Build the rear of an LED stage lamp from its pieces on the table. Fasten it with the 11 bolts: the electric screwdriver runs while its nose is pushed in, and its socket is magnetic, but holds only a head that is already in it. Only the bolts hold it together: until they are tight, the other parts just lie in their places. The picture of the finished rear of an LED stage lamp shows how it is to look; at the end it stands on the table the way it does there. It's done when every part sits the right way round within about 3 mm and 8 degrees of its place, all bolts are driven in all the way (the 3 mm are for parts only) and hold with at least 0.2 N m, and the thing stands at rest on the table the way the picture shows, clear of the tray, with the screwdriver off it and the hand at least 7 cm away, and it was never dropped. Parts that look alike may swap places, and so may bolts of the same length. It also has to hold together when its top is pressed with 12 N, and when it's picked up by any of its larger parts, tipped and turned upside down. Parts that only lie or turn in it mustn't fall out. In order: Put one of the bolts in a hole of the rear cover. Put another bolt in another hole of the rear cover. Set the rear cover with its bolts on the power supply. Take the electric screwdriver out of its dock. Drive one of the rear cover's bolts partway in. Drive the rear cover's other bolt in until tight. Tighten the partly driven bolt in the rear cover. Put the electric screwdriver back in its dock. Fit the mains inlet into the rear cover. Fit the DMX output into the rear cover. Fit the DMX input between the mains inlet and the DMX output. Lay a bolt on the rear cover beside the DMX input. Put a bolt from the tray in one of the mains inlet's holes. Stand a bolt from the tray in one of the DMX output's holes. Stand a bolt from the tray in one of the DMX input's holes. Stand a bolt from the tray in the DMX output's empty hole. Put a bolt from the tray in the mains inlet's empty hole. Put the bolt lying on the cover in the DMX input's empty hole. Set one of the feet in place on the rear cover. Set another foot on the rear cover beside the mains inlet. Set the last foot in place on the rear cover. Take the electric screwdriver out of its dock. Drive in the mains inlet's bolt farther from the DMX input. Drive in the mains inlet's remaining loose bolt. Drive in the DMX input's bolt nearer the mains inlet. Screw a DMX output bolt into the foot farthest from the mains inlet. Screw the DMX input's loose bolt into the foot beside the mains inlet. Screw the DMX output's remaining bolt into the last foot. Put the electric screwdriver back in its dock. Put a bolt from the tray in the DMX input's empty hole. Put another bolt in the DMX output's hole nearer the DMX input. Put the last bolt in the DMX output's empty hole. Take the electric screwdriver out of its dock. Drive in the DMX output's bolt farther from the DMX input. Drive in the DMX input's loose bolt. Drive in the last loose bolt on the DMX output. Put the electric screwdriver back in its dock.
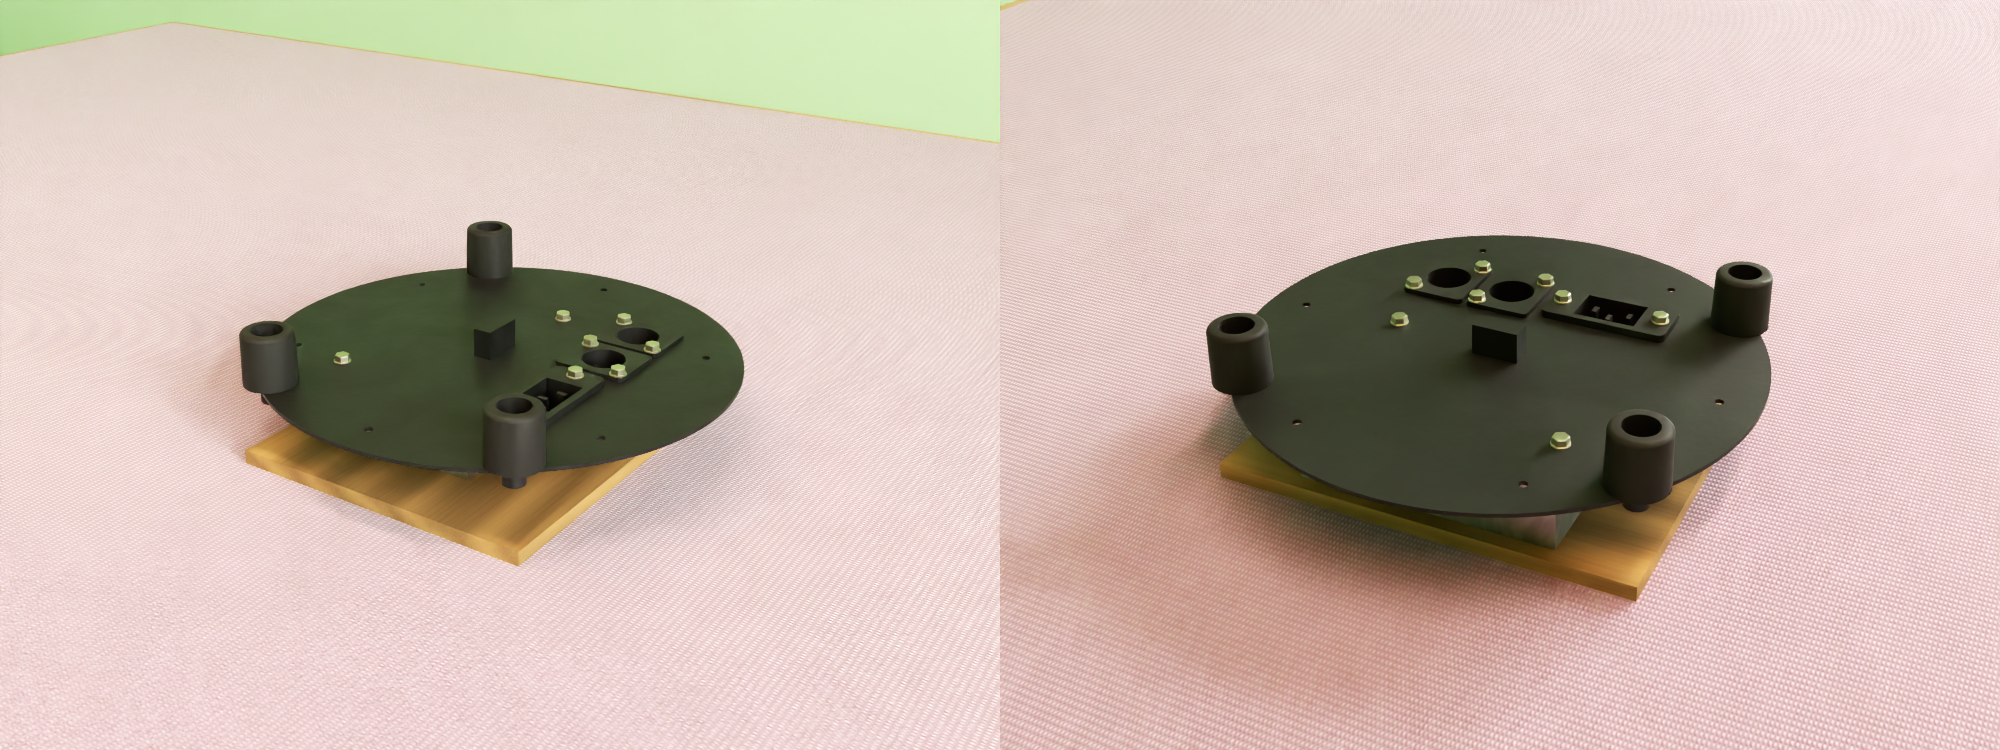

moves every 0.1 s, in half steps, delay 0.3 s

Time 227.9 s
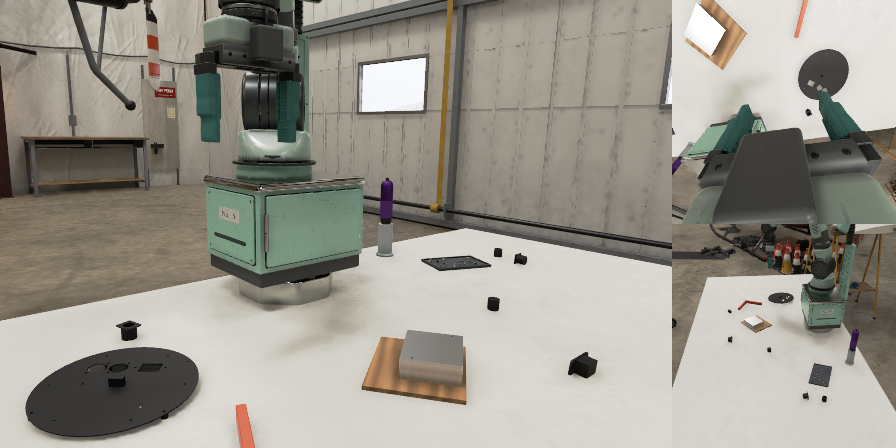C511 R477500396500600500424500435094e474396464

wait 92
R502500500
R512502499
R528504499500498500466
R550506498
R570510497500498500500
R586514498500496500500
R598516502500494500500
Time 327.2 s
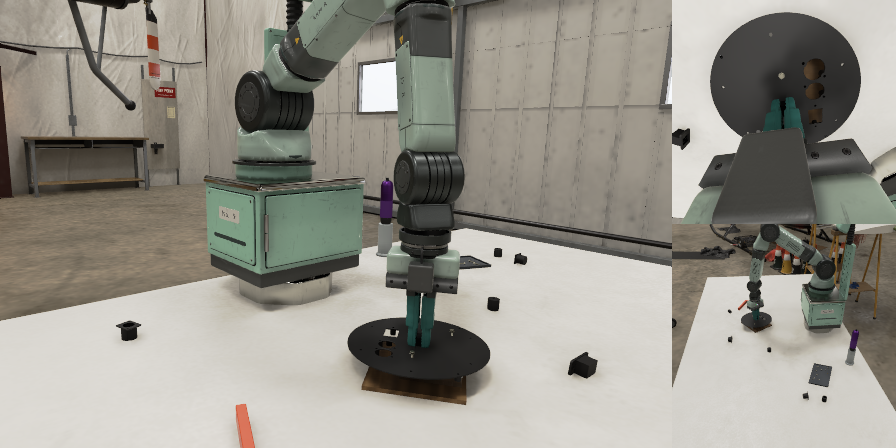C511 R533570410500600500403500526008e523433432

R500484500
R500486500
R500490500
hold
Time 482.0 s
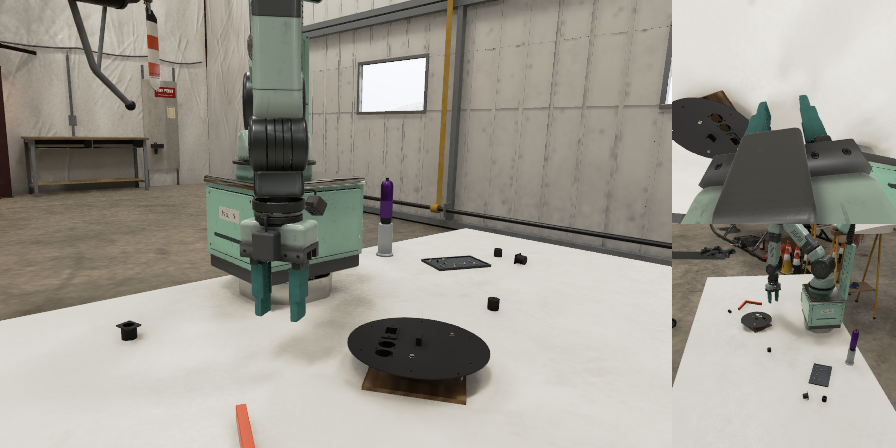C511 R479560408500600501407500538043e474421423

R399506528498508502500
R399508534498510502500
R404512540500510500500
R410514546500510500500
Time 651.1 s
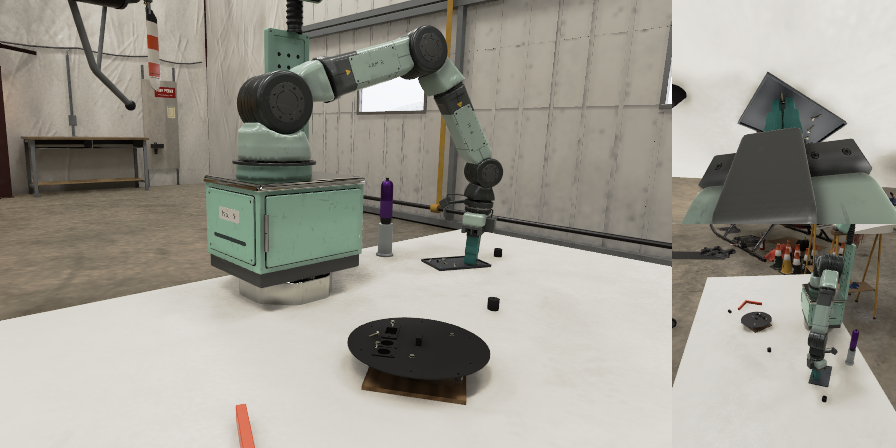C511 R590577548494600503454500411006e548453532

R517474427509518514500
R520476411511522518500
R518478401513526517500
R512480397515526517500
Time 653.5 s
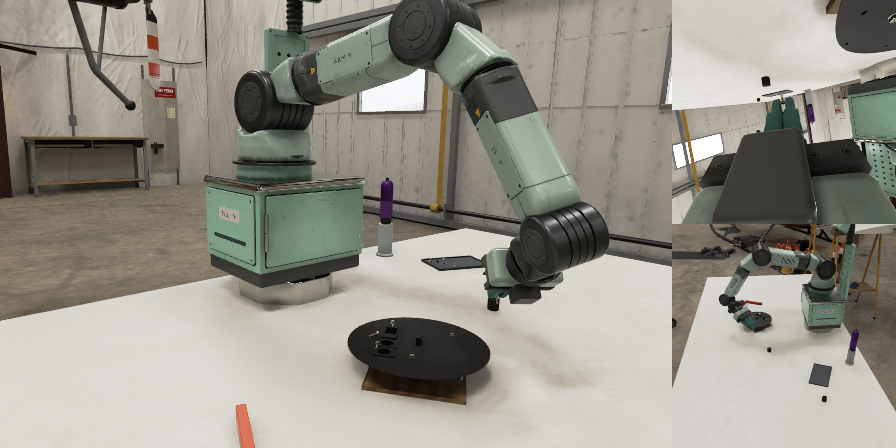C511 R564558432503551586400500503006e532465422

R415498438526528495500
R416502446526530493500
R416504452524530493500
R418508458522526491500
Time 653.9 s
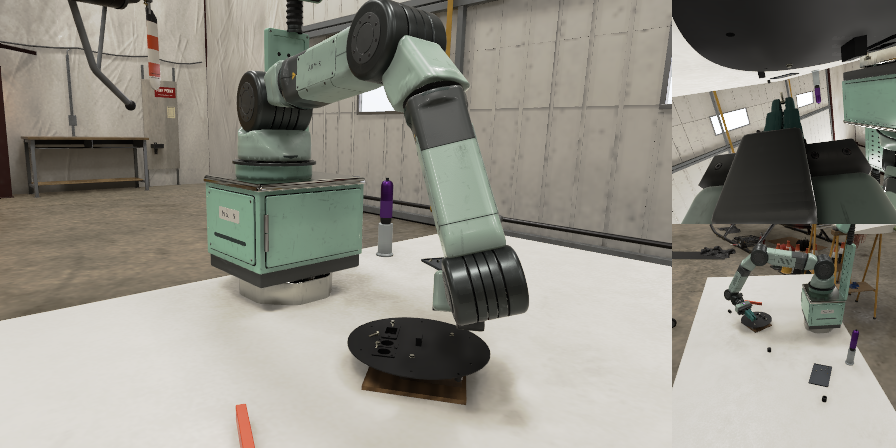C511 R547557418523534591403500525006e516472409

R426510465520524491500
R443514476514518493500
R461514486510512496500
R480512493e468522493
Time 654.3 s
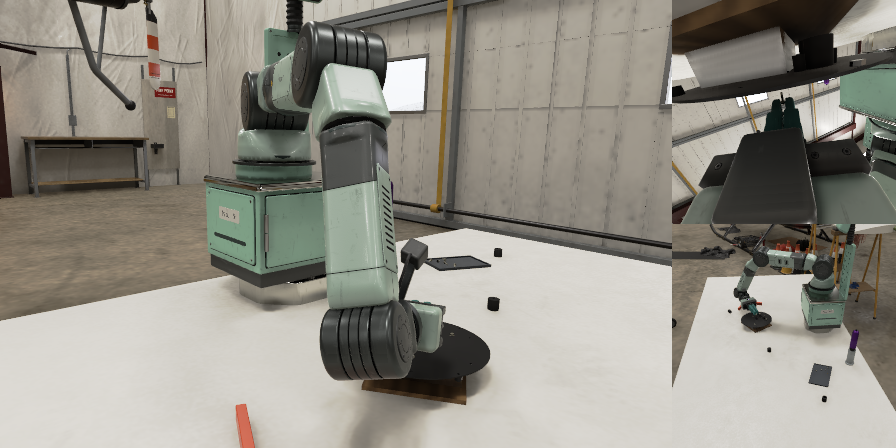C511 R530559409543517589410500544006e498481401

R494510498502502500500
R500506498
hold
hold
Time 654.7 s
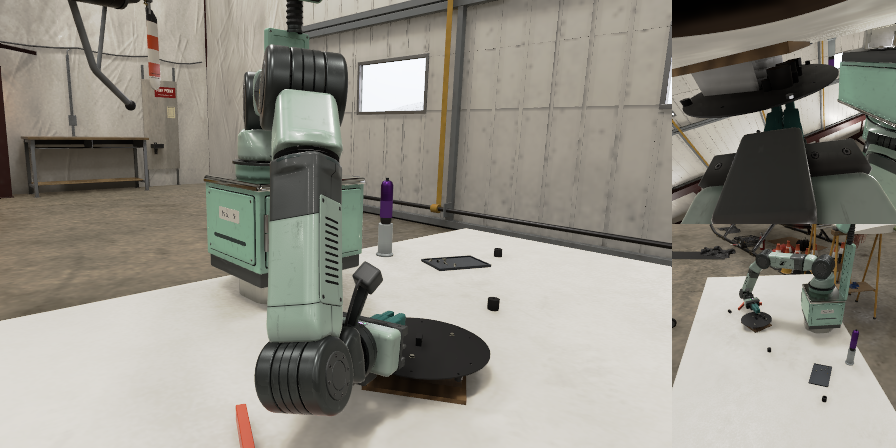C511 R524562407549512587413499549006e491486399

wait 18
R500502500
R502506498
R502506498
R500506500
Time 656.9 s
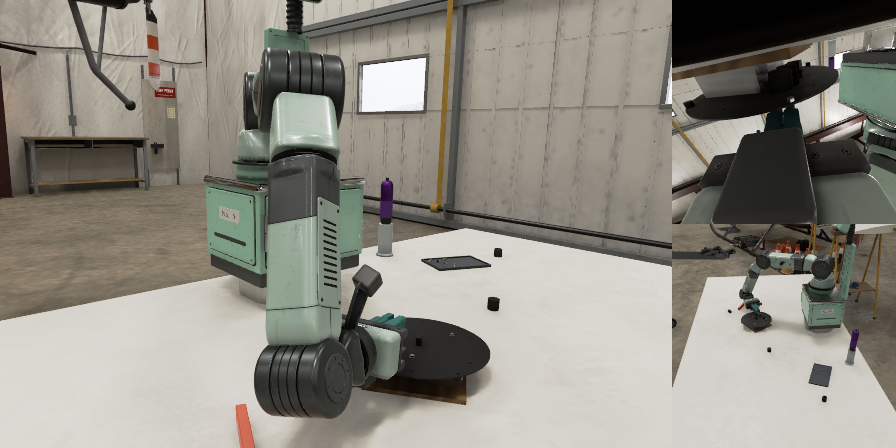C511 R524562407549512587413499549006e491486399

R500506500
R500506500
R500506500
R500506500
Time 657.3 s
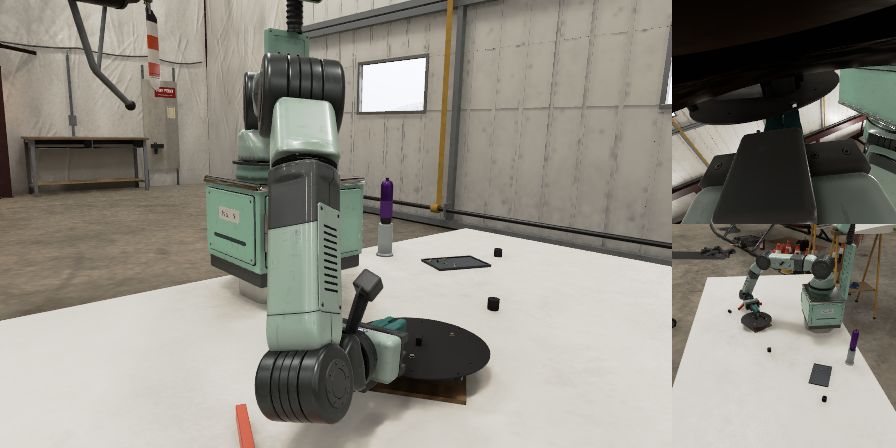C511 R525563407549512587413499549006e491488399

R500508500
R500500500500500500500
hold
hold
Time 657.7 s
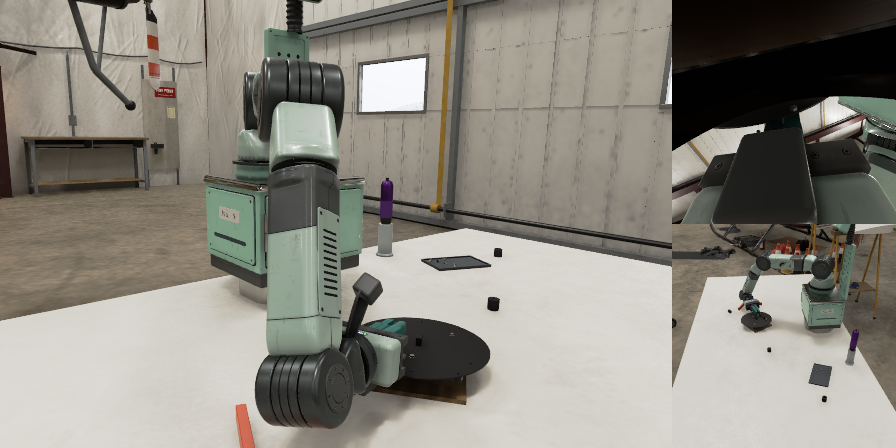C511 R525564407549511587413500549006e491489399

hold
hold
hold
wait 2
R500498500
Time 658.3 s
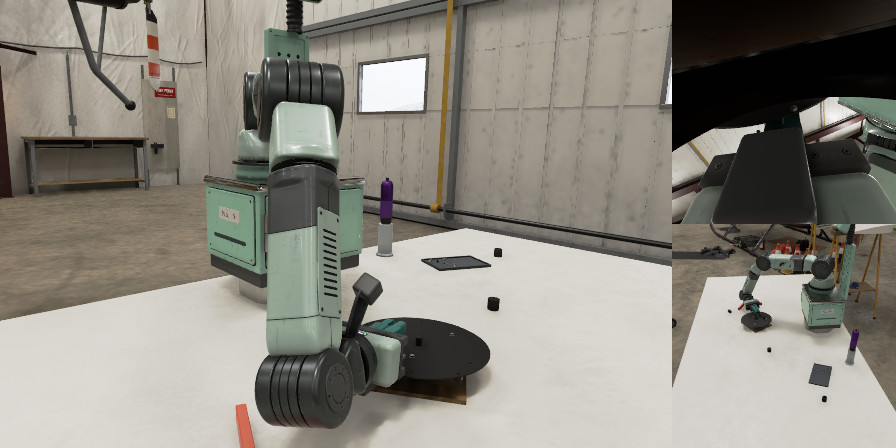C511 R525564407549511587413499549006e491489399

R500496498
R500494498
R500494498
R500498500
R500504500498500500500
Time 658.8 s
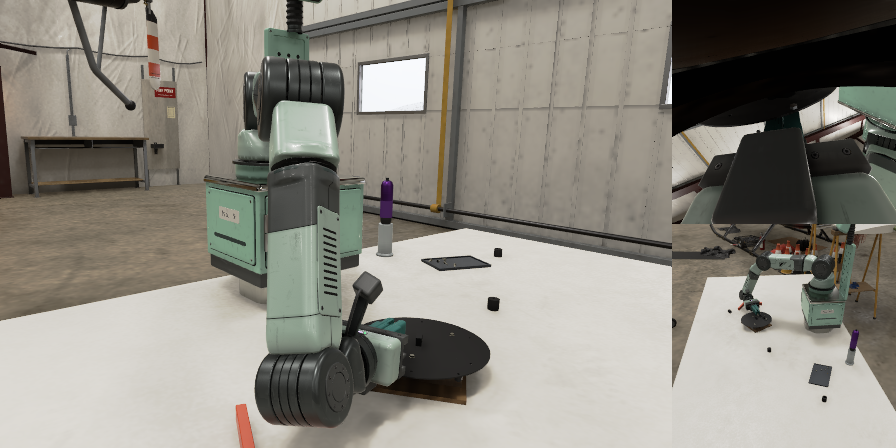C511 R525563407549511587413499549006e491488399

R500506500
R500506500
R500506500
R500506500
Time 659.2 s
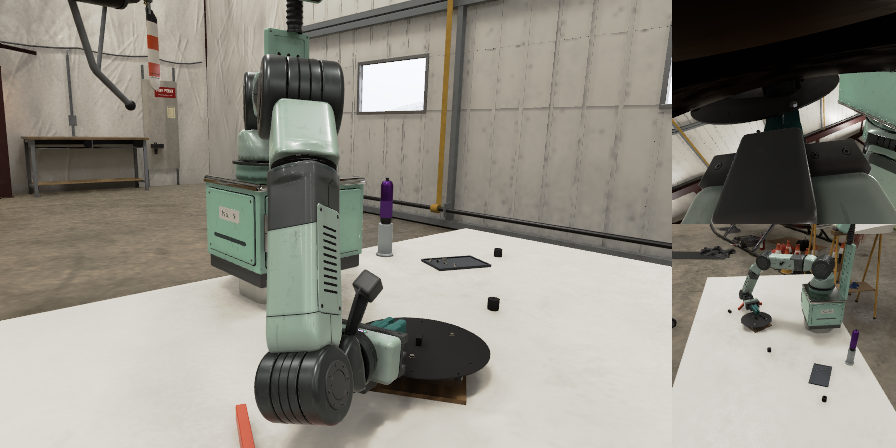C511 R525563407549512587413500549006e491488399

R500508500
hold
R500500500500500500500
hold
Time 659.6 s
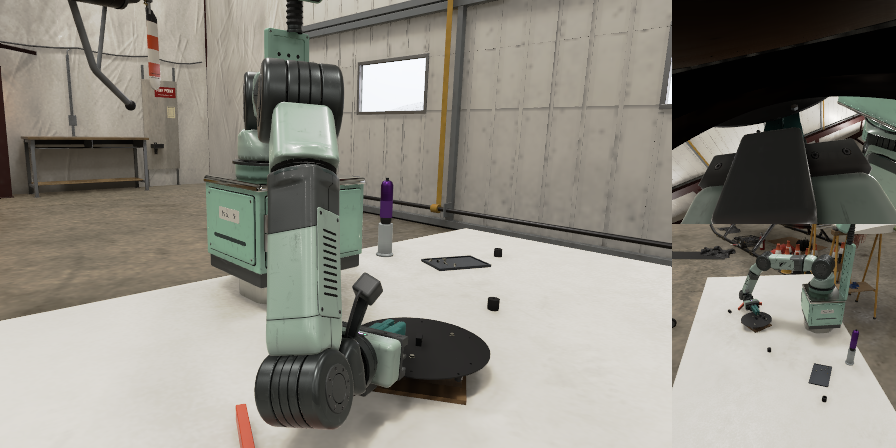C511 R525564406549511587413500549006e491489399

hold
hold
hold
hold
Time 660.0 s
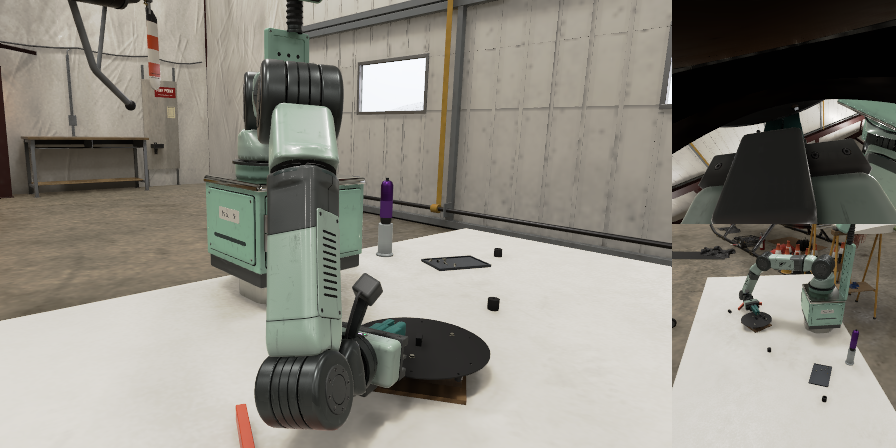C511 R525564406549511587413500549006e491489399

hold
R500498502
R500496502
R500494500498500502500
R498494500
R498498500
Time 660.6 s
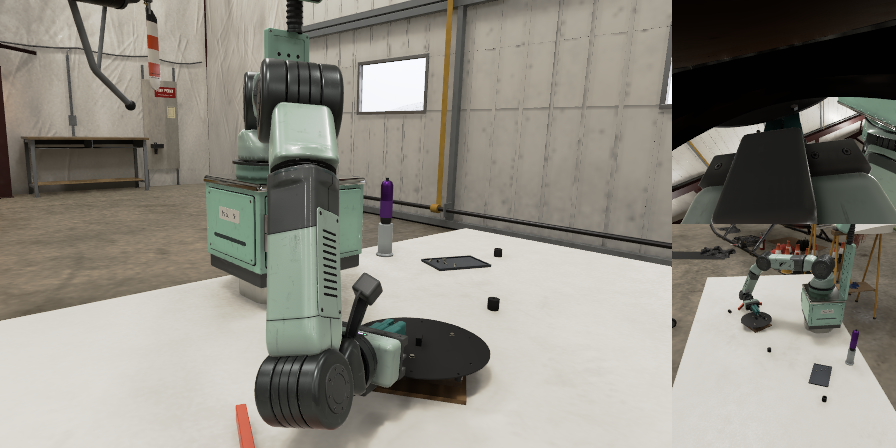C511 R525564407549511587413500549006e491488399

R500504500
R500506500
R500506500
R500506500
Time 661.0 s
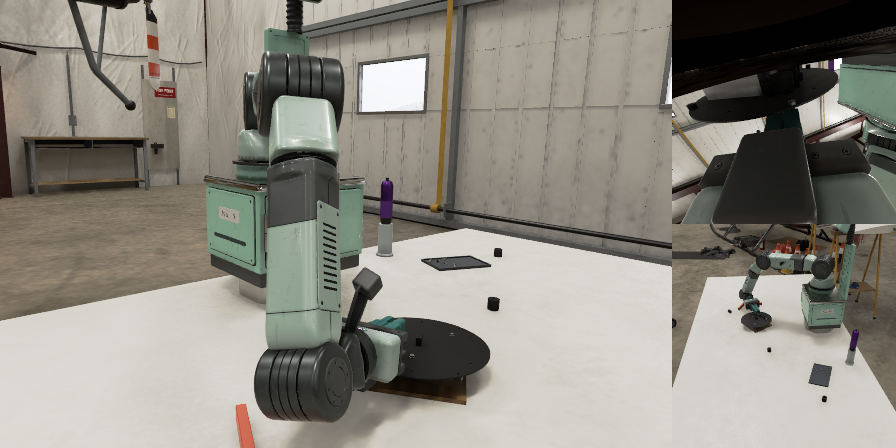C511 R524563407548512587413499549006e491487399

R500506500
R500508500500502500500
R500500500500500500500
hold
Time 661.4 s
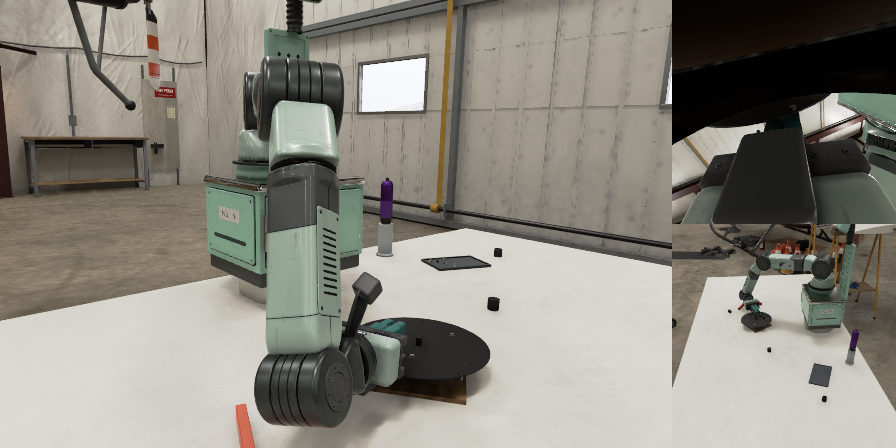C511 R524564407548511587413500549006e491489399

hold
hold
hold
hold
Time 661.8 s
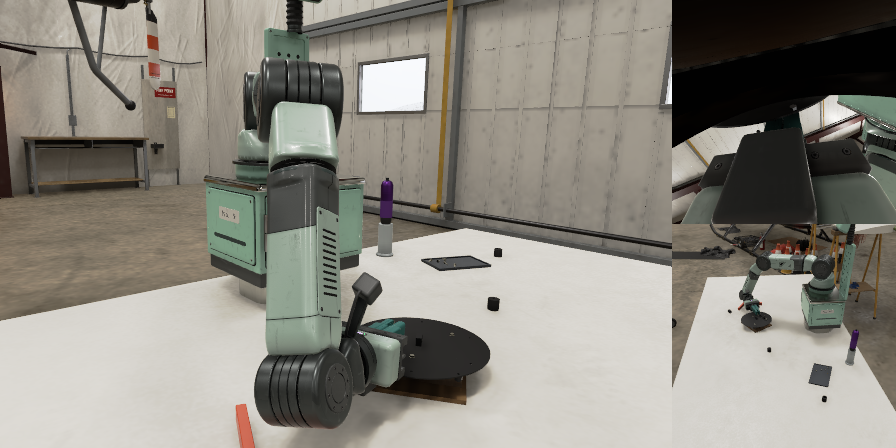C511 R524564407548511587413500549006e491489399

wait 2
R500498500
R502496500
R502494500
R502494500
R502498500
R502502500
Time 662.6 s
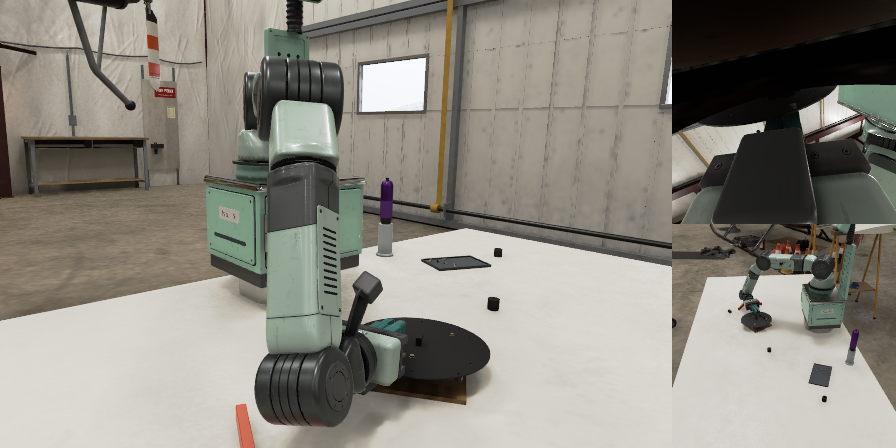C511 R525563407548511587413500549006e491488399

R500506500
R500506500
R500506500500502500500
R500506500
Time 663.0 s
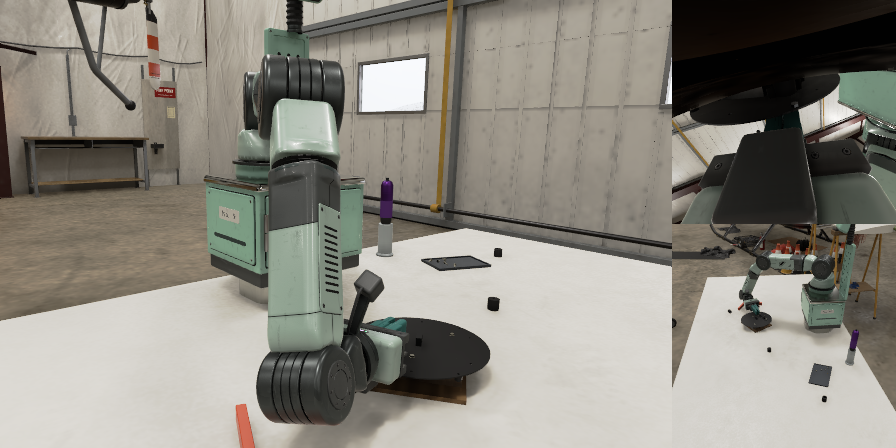C511 R525563407548511587413500549006e491488399

R500508500
R500508500
R500504500
R500504500
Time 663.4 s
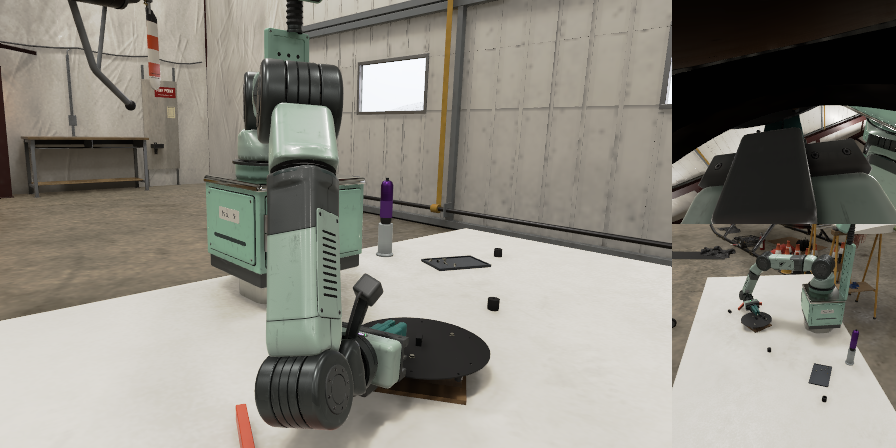C511 R525565407549511586413500550006e491489399

R500506500
R500506500
R500506500
R500508500
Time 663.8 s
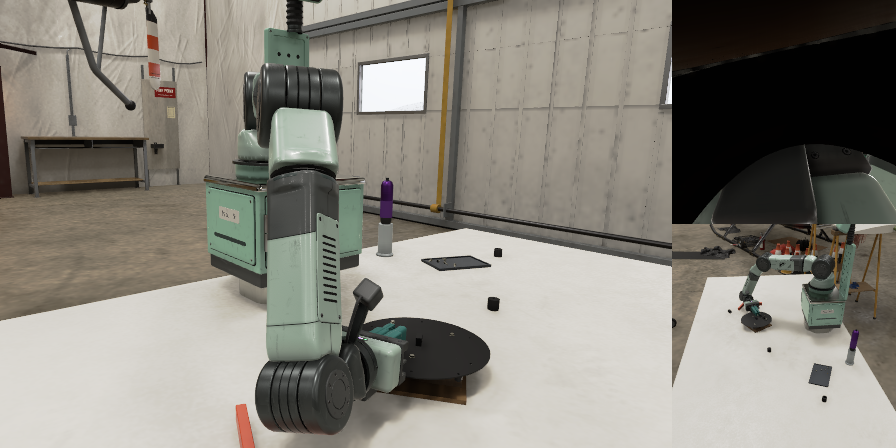C511 R525566407549511586413500549006e491491399

R500500500500500500500
hold
hold
hold
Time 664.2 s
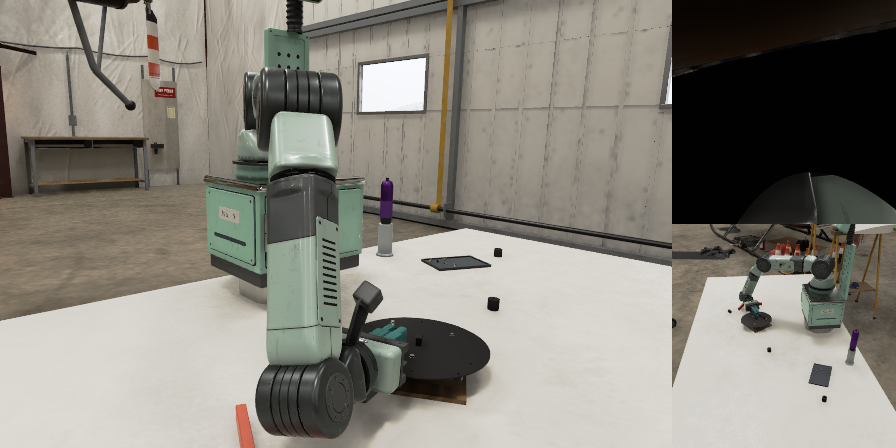C511 R525566407549510587413500549006e490491399

hold
hold
R500500500500500500514
R500500500500500500505
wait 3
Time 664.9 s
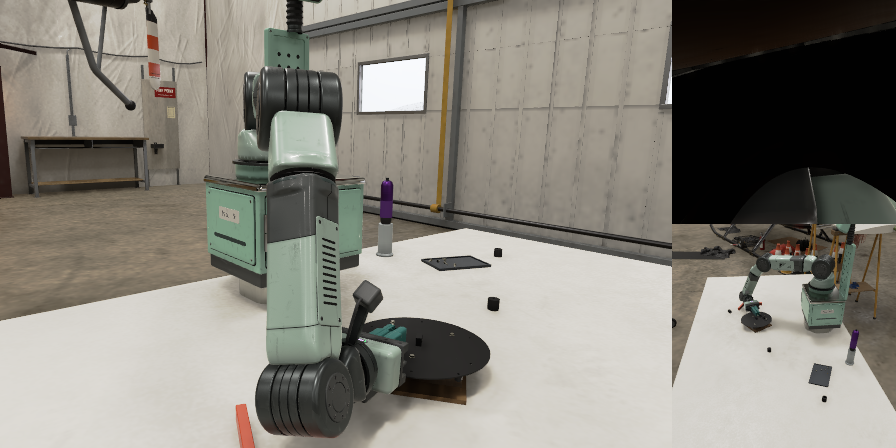C511 R525566407549510586413500549020e491491399

hold
hold
hold
hold
